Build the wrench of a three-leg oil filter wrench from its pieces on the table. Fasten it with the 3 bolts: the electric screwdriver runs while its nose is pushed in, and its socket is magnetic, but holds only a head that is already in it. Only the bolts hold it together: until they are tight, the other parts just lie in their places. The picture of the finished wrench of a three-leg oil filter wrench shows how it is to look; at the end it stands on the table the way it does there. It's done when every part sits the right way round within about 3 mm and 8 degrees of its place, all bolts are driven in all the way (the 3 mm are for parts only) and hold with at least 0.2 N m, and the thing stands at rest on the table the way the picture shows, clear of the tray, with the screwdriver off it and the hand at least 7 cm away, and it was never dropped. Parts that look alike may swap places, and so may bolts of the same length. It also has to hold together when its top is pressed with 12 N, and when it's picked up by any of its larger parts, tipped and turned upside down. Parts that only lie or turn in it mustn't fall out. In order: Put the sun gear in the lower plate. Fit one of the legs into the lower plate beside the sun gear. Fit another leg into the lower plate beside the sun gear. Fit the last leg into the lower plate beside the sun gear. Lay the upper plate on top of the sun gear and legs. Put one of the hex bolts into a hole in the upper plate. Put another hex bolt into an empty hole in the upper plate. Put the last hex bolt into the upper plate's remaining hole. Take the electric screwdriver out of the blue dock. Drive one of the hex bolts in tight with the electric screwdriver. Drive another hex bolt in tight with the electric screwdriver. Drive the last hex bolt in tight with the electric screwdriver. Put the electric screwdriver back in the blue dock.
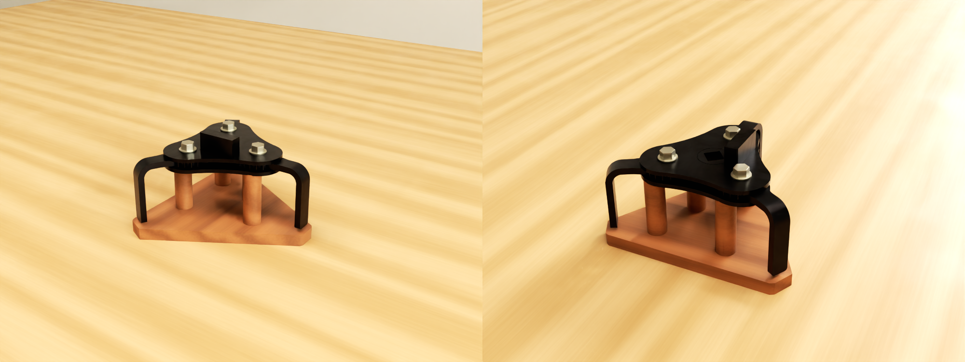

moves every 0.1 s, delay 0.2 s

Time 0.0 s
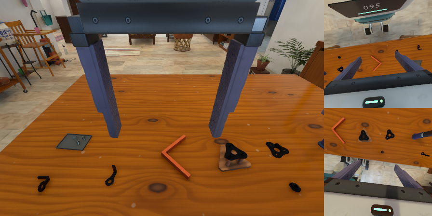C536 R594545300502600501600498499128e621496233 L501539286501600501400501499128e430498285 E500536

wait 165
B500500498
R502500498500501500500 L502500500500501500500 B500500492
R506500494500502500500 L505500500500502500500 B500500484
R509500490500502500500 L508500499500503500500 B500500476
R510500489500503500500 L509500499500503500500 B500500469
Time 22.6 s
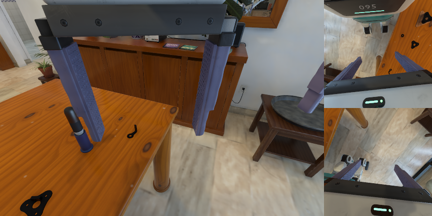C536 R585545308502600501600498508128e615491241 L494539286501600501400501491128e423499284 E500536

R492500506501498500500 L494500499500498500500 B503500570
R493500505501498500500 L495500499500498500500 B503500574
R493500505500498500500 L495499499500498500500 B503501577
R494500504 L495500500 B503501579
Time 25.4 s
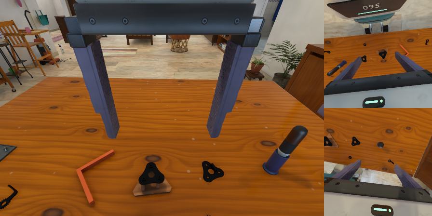C536 R593545301501600501600499500128e621496233 L500539286501600501400501499128e430499286 E500536

hold
L500500500
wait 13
E500501
E503516
E508542
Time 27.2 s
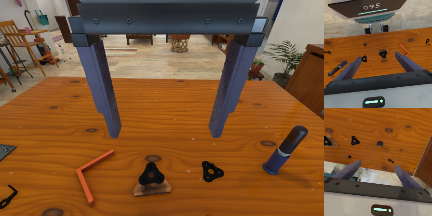C536 R594545300501600500600499499128e621496233 L501539286501600501400501499128e430499286 E500536

E512568
E514576
E511562
hold
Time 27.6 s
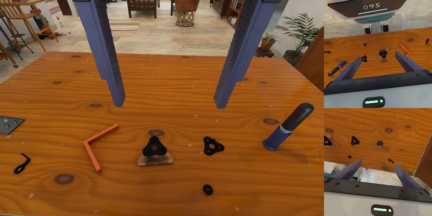C548 R596540299501600500600499495128e622491231 L503535289501600500400501503128e432495291 E502549

hold
hold
hold
hold
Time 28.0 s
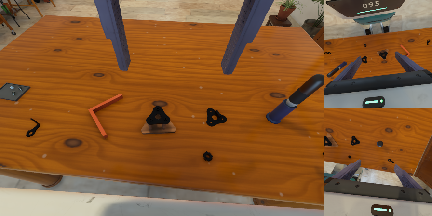C554 R598538298501600500600499493128e622488230 L504534290501600498400501505128e433494294 E504555

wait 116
L500494497503500501496
L493497499e492492494
L483502501504499500487e479490491
L470508506504498500500e464488487
L461514510504498500493e453489483
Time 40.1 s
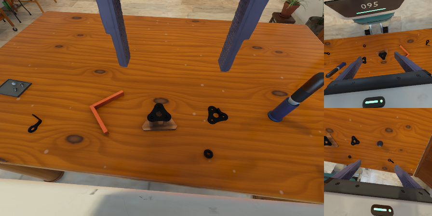C556 R599537297501600500600499492128e621488228 L502534291500600498400500506115e431491294 E504556

L456517514503496501500e453498485
L454518515502495502492
L454518516501494503500
L453518516501492504493e463512488
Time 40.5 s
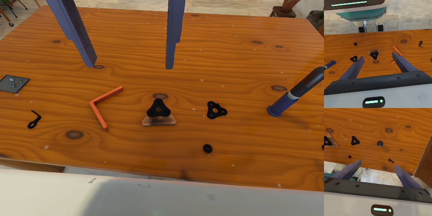C556 R598537298501600500600499493128e622488230 L482541297498600501400498499100e411491288 E504557

L452517515501491504500
L453516514501491504493e468511485
L454517515501490505500e472506481
L454517517502489505493e476506481
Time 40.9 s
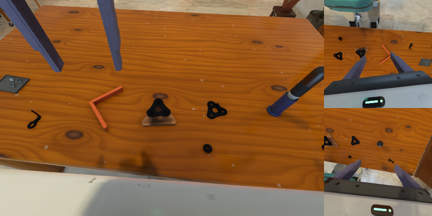C556 R598537298501600500600499493128e622488230 L461549303493600502401493486086e395497282 E504557

L454516517503488506500
L454516515503488506492
L454517515503488506500
L454516515503487506493e483513487
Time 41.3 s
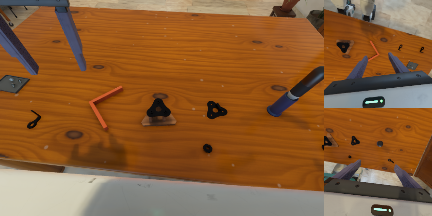C557 R598537298501600500600499493128e622488230 L440556310485599503406486468071e384502275 E504557

L454516514504486506500
L454516512505486506492
L453518510505486507500
L452518509505486507492
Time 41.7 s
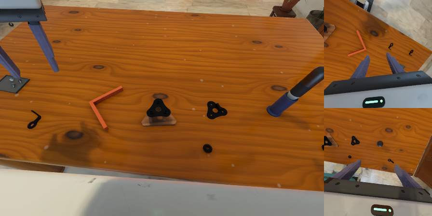C556 R598537298501600500600499493128e622488230 L419564316476597504416481449056e376509268 E504557

L452518508506485507500e487513484
L452518508506484507491
L452518506507485507500
L451519504508485507491
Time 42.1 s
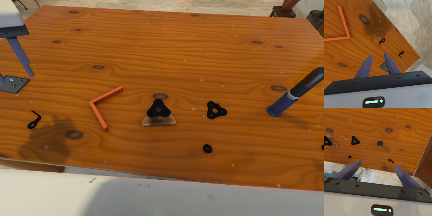C556 R598538298501600500600499493128e622488230 L397572320465594504433478429039e370517261 E504557

L451519502509484508500
L451518500509484508500
L452519498509485507500
L452520495510485507500
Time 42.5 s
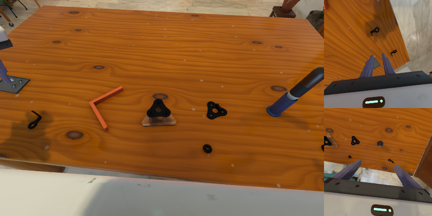C557 R598538298501600500600499493128e622488230 L374580320454589506454482413030e365524253 E504557

L453521493510485507500
L455521491510486507500
L457522489510487506500
L460524488509489505500
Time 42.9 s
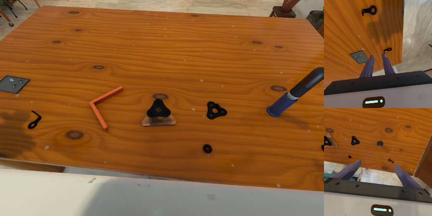C557 R598538298501600500600499493128e622488230 L353589316444583506477491403030e362531243 E504557

L469520491507493504500
L480514496504496503500
L490508498
hold
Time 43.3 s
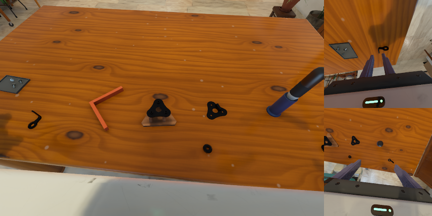C556 R598538298501600500600499493128e622488230 L339598312438578507489500401030e361534236 E504557

hold
hold
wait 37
R501500499500501500500
R503501498500503501500
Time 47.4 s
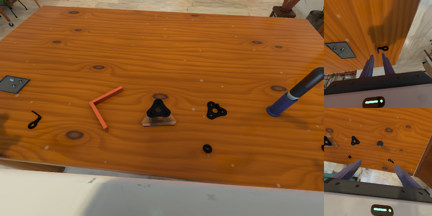C557 R598538298501600500600499493128e622488230 L338599312438578507489501401030e361535235 E504557

R505502496501505502500
R507502495501507502500e505505490
R509503494501508502500 L500500500
R509504493501509503500e506509487
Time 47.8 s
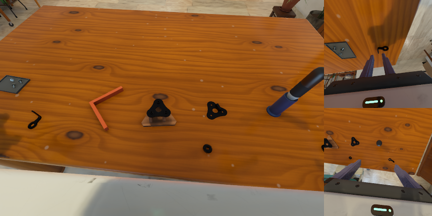C557 R600539297499600501599501485128e623490227 L338599312438578507489501401030e361535235 E504557

R509506492501511504500
R509507491501513505500e508513485
R509509491501514506500
R507510491501514507500e509518485
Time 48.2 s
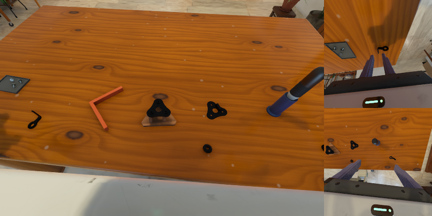C557 R604541294493600504595507469128e627495221 L338599312438578507489501401030e361535235 E504557

R504513492500514508500
R501514493500514508500e508522489
R498516495499513509500
R493517496498513510500
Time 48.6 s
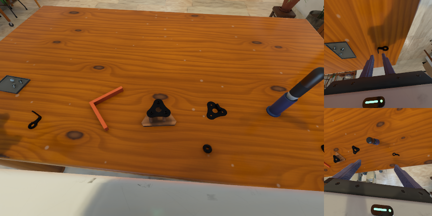C556 R606546290483598508584519449128e631505215 L338599312438578507489501401030e361535235 E504557

R489518498498512510500
R485517501497511510500
R480516503496510510500e506526506
R475515505496508510500e506531512
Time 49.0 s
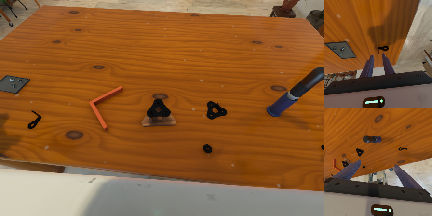C556 R601554290469595509569529434128e635517214 L338598312438578507489501401030e361535235 E504557

R471513507496506509500e504530516
R467511507495505508500e503527521
R464508508495504507500e501523524
R462506508495502506500e499517527 Le500498500
